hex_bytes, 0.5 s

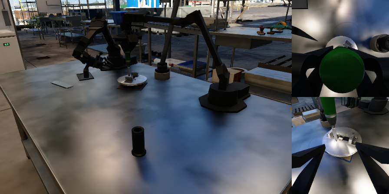R -199 319 1164, 87 46 16, 17 2 -99, 64. L -111 237 1203, -11 94 34, 94 -1 34, 30. Camera 438, -1 40 92, 100 3 0

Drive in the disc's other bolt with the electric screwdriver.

8008008008008008000917F87FD8227F47F680DB2B
